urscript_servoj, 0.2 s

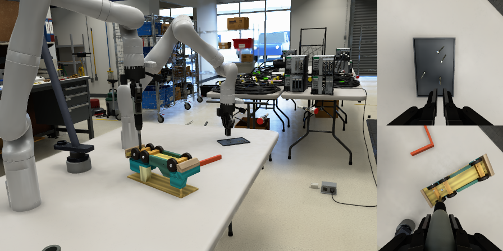R joints 38 17 -19 90 6 74 -16, 318 -6 291, -1 -1 -100, 66 -75 0, 35. L joints 1 46 43 97 -39 52 18, 503 532 68, -1 0 -100, 64 -77 0, 10. Camera 990 -1062 509, -39 89 -24, 92 39 -4
servoj([0.6568, 0.3013, -0.3250, 1.5740, 0.1028, 1.2918, -0.2798]) # right
rq_move(151) # right
servoj([0.0218, 0.8078, 0.7482, 1.6998, -0.6728, 0.9120, 0.3104]) # left
rq_move(225) # left

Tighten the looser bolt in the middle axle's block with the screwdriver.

servoj([0.6566, 0.3054, -0.3250, 1.5884, 0.1044, 1.2732, -0.2796]) # right
rq_move(179) # right
